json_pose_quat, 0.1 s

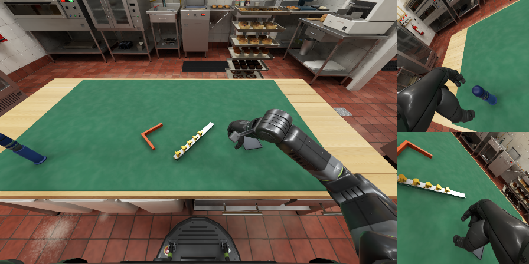R 439 -148 135, 0 0 -100, 94 34 0, 23, tips 15 20 125, 15 74 126, 6 43 74, -10 41 66, -21 39 59. L 391 777 261, 1 -1 -100, -87 -50 0, 65, tips 15 -7 125, 24 -87 125, 6 -87 125, -10 -40 66, -21 -39 59. Base. Head 0 46. Camera 105 2 587, 65 0 -76, 0 -100 0
{"right": {"position": [0.439, -0.148, 0.135], "rotation": [0.001, 0.574, 0.819, 0.001], "gripper": 0.023, "thumb": [0.015, 0.020, 0.125], "index": [0.015, 0.074, 0.126], "middle": [0.006, 0.043, 0.074], "ring": [-0.010, 0.041, 0.066], "little": [-0.021, 0.039, 0.059]}, "left": {"position": [0.391, 0.777, 0.261], "rotation": [0.004, 0.865, -0.501, 0.006], "gripper": 0.065, "thumb": [0.015, -0.007, 0.125], "index": [0.024, -0.087, 0.125], "middle": [0.006, -0.087, 0.125], "ring": [-0.010, -0.040, 0.066], "little": [-0.021, -0.039, 0.059]}, "base": [0.000, 0.000, 0.000], "head": [0.000, 0.797]}

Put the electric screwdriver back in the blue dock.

{"done": true}
